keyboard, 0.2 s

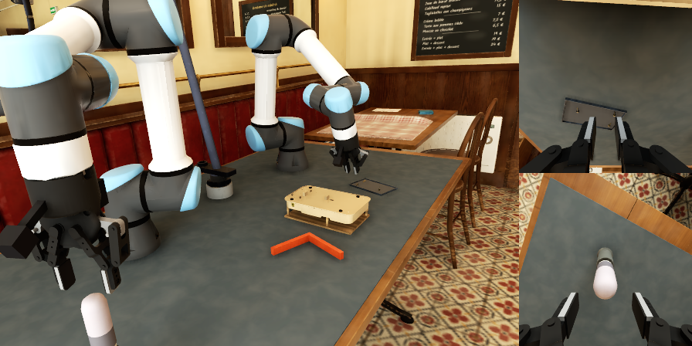R -246 263 402, 0 100 1, -98 -1 19, 61. L 292 381 1150, 25 89 37, -82 -1 58, 22. Camera 1257, -2 32 95, 100 6 0

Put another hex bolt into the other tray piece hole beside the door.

L> d35 f12 w16 k6 e1 j5
